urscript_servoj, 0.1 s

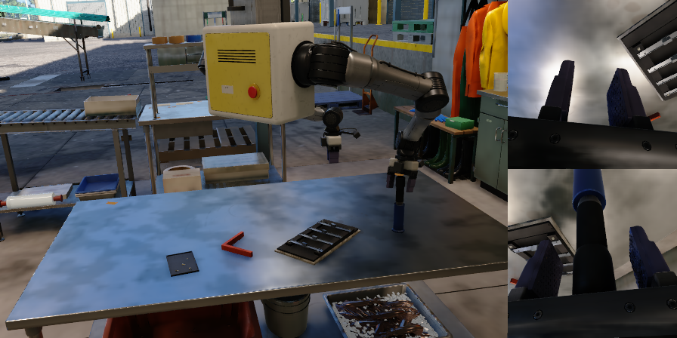R joints 74 26 -123 68 103 -59 40, 512 -219 180, -26 0 -96, -1 -100 0, 70. L joints 58 23 -87 88 60 -80 20, 495 72 246, 0 0 -100, -73 -69 0, 36. Torso joints 582. Base. Camera -1060 -1007 819, 68 67 -31, 69 -72 -5
servoj([1.2912, 0.4457, -2.1547, 1.1887, 1.8023, -1.0247, 0.6904]) # right
rq_move(66) # right
servoj([1.0106, 0.4014, -1.5140, 1.5330, 1.0530, -1.3907, 0.3463]) # left
rq_move(156) # left
set_torso([0.582])
set_base([0.000, 0.000, 0.0000])

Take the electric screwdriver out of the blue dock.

servoj([1.2909, 0.4457, -2.1539, 1.1882, 1.8019, -1.0253, 0.6902]) # right
rq_move(174) # right
